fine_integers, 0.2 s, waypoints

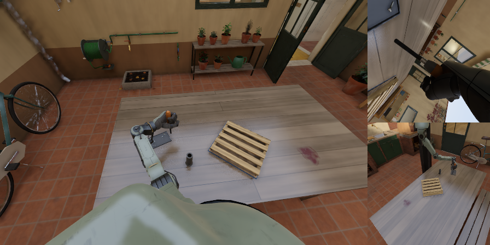R 424 498 190, 73 -68 -4, 68 73 -4, 0, tips 44 76 123, 27 49 77, 7 48 77, -13 45 71. Base. Head 50 50. Camera 80 60 845, 41 49 -77, 76 -64 0
42416,49841,18981,5715,15395,-6045,0,4385,7588,12270,2707,4934,7748,690,4846,7730,-1326,4521,7072,0,0,0,8706,8722

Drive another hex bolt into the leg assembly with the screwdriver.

39114,52433,18292,6076,15477,-6322,0,4285,7768,12154,2749,5617,7045,786,5445,7331,-1345,4625,6800,0,-3,-1,8679,8725
